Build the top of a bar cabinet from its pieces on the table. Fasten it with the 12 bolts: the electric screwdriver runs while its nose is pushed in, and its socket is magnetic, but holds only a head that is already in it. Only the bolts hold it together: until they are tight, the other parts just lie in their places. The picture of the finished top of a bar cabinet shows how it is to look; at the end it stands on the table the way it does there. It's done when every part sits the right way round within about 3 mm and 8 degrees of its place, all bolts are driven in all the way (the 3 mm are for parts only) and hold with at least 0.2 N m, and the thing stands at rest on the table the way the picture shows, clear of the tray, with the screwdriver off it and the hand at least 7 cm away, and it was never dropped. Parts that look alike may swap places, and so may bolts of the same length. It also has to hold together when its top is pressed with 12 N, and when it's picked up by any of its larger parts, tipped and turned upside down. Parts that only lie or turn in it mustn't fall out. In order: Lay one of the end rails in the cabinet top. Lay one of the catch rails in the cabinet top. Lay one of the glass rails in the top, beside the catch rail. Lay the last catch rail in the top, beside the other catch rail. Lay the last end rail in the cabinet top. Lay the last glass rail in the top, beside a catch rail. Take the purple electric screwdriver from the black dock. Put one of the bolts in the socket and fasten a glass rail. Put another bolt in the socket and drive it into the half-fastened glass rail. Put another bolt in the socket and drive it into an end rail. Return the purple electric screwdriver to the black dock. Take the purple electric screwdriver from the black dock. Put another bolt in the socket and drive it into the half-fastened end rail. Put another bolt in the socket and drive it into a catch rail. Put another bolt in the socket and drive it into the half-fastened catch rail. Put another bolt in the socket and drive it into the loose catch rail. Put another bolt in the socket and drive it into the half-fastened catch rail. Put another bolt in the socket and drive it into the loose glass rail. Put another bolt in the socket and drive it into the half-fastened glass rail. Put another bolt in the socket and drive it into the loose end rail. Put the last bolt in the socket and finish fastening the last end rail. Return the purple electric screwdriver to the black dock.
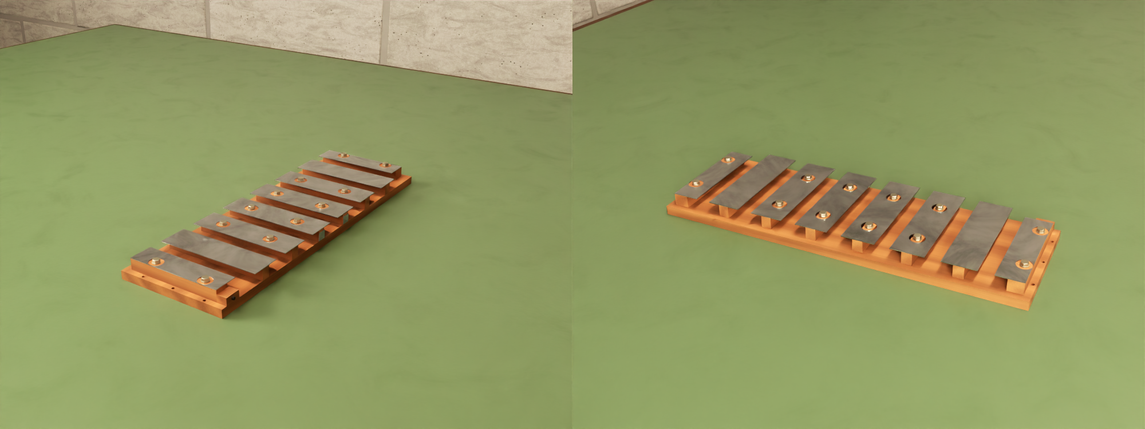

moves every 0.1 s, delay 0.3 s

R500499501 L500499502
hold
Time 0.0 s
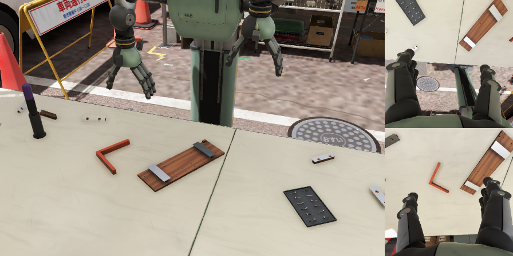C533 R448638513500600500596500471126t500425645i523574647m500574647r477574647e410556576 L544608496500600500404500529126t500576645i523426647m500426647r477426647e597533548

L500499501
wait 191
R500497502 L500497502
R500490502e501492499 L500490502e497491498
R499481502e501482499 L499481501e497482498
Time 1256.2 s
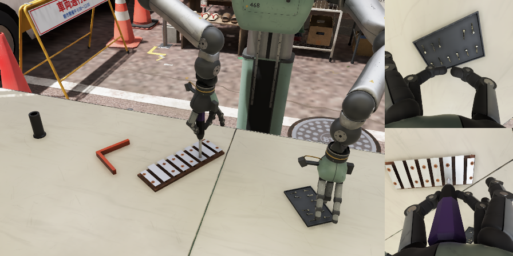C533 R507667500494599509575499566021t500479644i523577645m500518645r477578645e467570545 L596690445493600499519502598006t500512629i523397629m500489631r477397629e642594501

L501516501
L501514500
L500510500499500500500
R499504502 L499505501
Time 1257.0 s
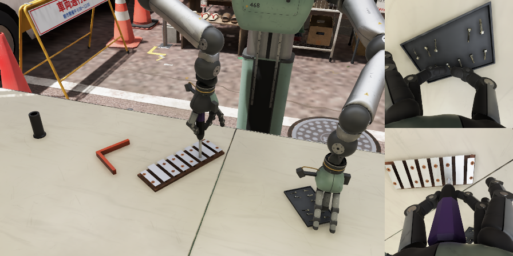C533 R507667499494599509575498566021t500479644i523577645m500518645r477578645e467570545 L596701445493600499518503598006t500512629i523397629m500489631r477397629e639599502

R499505502 L500501501
Lt500500501m500501500
Lt500496500m500505500
hold
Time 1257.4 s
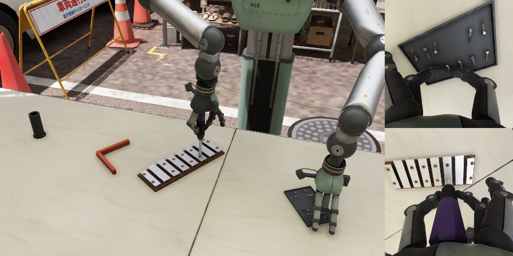C533 R507667500494599509575499566021t500479644i523577645m500518645r477578645e467570545 L596702445493600499518503598005t500512628i523397629m500489630r477397629e638599502

Lm500505500
Lt500497501
L500500502t500501501m500501500
L500500502t500499499i500503502m500503498r500502502
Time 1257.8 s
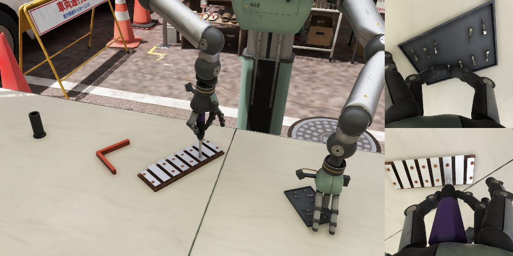C533 R507667500494599509575498566021t500479644i523577645m500518645r477578645e467570545 L596702445493600499518503598000t500509628i523397629m500493630r477397629e638599502

L500498502i500506505m500505497r500506505
L500494502t500498499i500506505
L500489502i500506505m500505498r500506505
L500486502t500497498i500506505m500506497r500506505
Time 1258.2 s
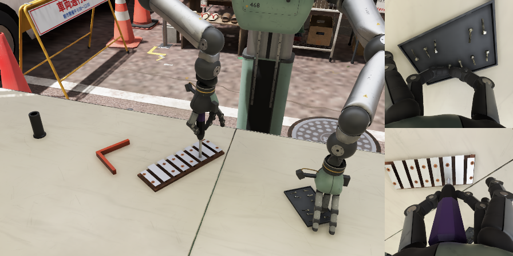C533 R507667499494599509575498566021t500479644i523577645m500518645r477578645e467570545 L596702445493600499518503598000t500509628i523400631m500494630r477399631e638599502

L500486501t500496498i500507505r500507505
L500487501i500507504m500507496r500507505
L500491501i500507504r500506504
Li500507504r500506504
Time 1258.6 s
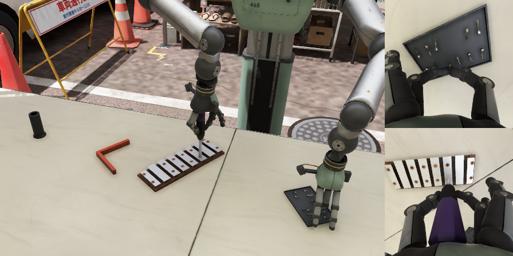C533 R507667499494599509575499566021t500479644i523577645m500518645r477578645e467570545 L596697446493600498518503598000t500509628i523407637m500495630r477407637e641597502

Li500507504r500505503
Li500507504
Li500505503
Li500504502r500502501
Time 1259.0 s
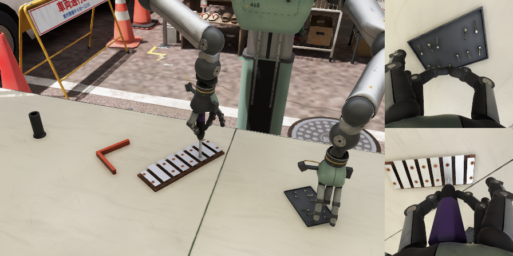C533 R507667499494599509575499566021t500479644i523577645m500518645r477578645e467570545 L596695445493600499518503598000t500509628i523416642m500495630r477414642e642596501

hold
Li500501500r500502501
Li500501500r500502501
hold
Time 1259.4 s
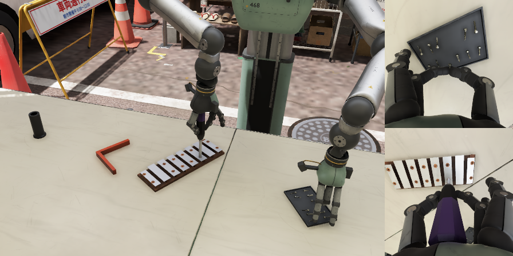C533 R507667499494599509575499566021t500479644i523577645m500518645r477578645e467570545 L596695445493600499518503598000t500509628i523422645m500495630r477416643e642596501

Lr500502501
hold
hold
hold
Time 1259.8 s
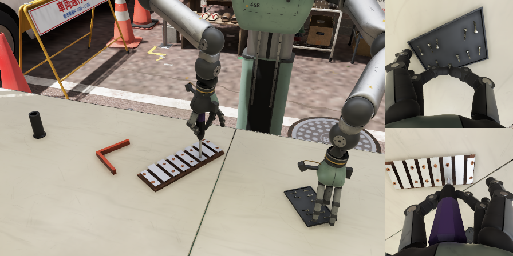C533 R507667499494599509575499566021t500479644i523577645m500518645r477578645e467570545 L596695445493600499518503598000t500509628i523423645m500495630r477418644e642596501

Lt500496497r500501500
hold
Lr500501500
Lr500502501
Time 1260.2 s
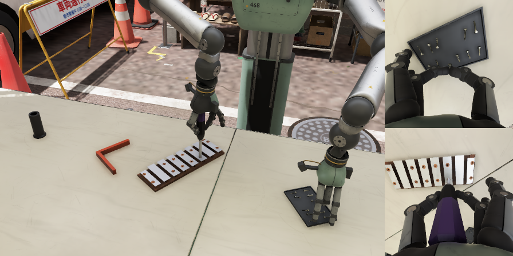C533 R507667499494599509575499566021t500479644i523577645m500518645r477578645e467570545 L596695445493600499518503598000t500509628i523423645m500495630r477419644e642596501

Lm500506496
hold
hold
hold
